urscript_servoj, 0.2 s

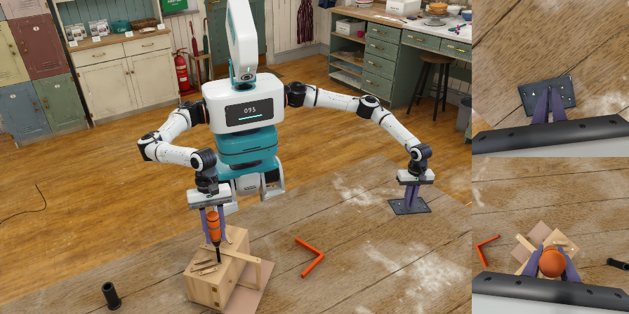R joints 94 35 -79 69 -101 92 -144, 632 -261 1029, 26 -2 -97, -5 -100 0, 37. L joints 67 66 -81 56 -91 75 -27, 466 583 788, 0 0 -100, -29 -96 0, 9. Torso joints 358. Base. Camera 1455 -338 1854, -82 16 -55, 25 97 -8
servoj([1.6485, 0.6150, -1.3836, 1.2111, -1.7563, 1.6049, -2.5107]) # right
rq_move(182) # right
servoj([1.1641, 1.1434, -1.4160, 0.9847, -1.5914, 1.3012, -0.4639]) # left
rq_move(238) # left
set_torso([0.358])
set_base([0.000, 0.000, 0.0000])

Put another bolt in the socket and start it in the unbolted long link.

servoj([1.6378, 0.6149, -1.3857, 1.2058, -1.7539, 1.5958, -2.5148]) # right
rq_move(254) # right
servoj([1.1545, 1.1326, -1.4172, 0.9684, -1.5892, 1.2899, -0.4967]) # left
rq_move(241) # left
set_base([0.000, 0.000, 0.0002])
